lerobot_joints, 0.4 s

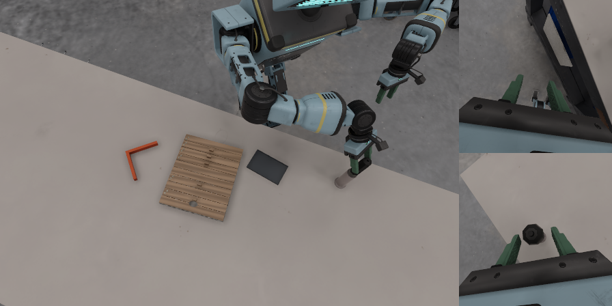R joints 134 17 -99 86 -104 66 -123, 644 -12 954, 51 17 -84, 30 -95 0, 62. L joints 149 63 -112 133 88 -80 -109, 434 270 927, 24 2 -97, 5 -100 0, 49. Torso joints 349. Base. Camera 788 -620 1811, -38 21 -90, 41 91 5
{"right_j1.pos": 133.5, "right_j2.pos": 16.7, "right_j3.pos": -99.0, "right_j4.pos": 85.8, "right_j5.pos": -104.2, "right_j6.pos": 65.7, "right_j7.pos": -123.1, "right_grip.pos": 57, "left_j1.pos": 148.9, "left_j2.pos": 63.0, "left_j3.pos": -111.6, "left_j4.pos": 132.5, "left_j5.pos": 88.0, "left_j6.pos": -79.7, "left_j7.pos": -108.7, "left_grip.pos": 45, "t1.pos": 349.2, "forward.pos": 0.0, "left.pos": 0.0, "turn_left.pos": 0.0}

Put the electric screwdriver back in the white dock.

{"right_j1.pos": 138.1, "right_j2.pos": 21.8, "right_j3.pos": -96.5, "right_j4.pos": 94.4, "right_j5.pos": -100.8, "right_j6.pos": 70.8, "right_j7.pos": -120.1, "right_grip.pos": 57, "left_j1.pos": 148.9, "left_j2.pos": 63.0, "left_j3.pos": -111.6, "left_j4.pos": 132.5, "left_j5.pos": 88.0, "left_j6.pos": -79.7, "left_j7.pos": -108.6, "left_grip.pos": 45, "t1.pos": 349.2, "forward.pos": -0.1, "left.pos": -0.1, "turn_left.pos": 0.0}
